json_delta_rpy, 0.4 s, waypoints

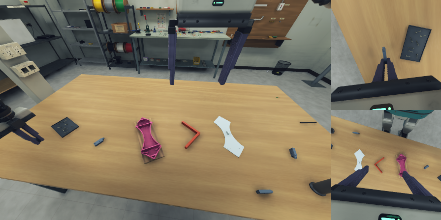R 432 -89 409, 0 0 -100, 0 100 0, 128. L 441 628 73, -1 0 -100, 97 -24 -1, 10. Base. Head 0 44. Camera 152 0 559, 72 0 -69, 0 -100 0

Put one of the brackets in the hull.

{"right": {"position": {"x": -2.1, "y": 25.0, "z": -30.7}, "rotation": {"roll": 3.3, "pitch": -1.3, "yaw": -2.9}, "grip": 0.69}, "left": {"position": {"x": -5.6, "y": -38.7, "z": 5.3}, "rotation": {"roll": -5.2, "pitch": 1.0, "yaw": -7.7}, "grip": 0.00}, "base": {"forward": -0.2, "left": 0.0, "turn_left": 0.0}}
